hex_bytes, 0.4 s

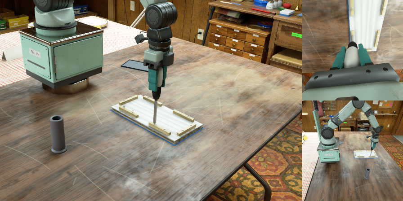R 41 481 1043, 0 100 -1, 56 1 83, 35. Camera 655, 2 46 89, 100 -5 0

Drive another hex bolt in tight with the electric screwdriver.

80180680B800800800BD0
